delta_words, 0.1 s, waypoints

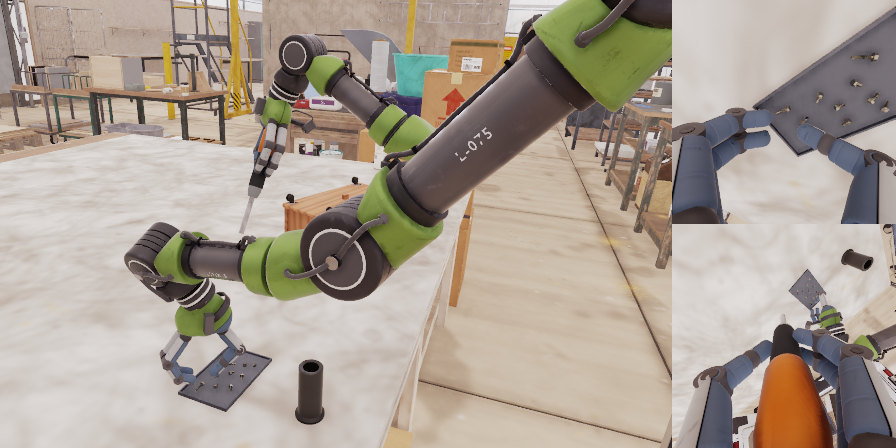R -141 244 945, -22 89 -41, 44 -29 -85, 20, tips 0 -19 144, 12 17 145, -12 18 145. L -205 539 668, -6 99 -12, 90 10 43, 24, tips 0 21 130, 12 -20 131, -12 -20 131. Base. Camera 565, 1 35 94, 100 -4 0

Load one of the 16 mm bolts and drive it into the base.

R up 1 tipaway 0 close 14t500517494i500487495m500487495 L left 1 down 1 tipleft 1 open 1t500500500i500499500m500500500 B500500500
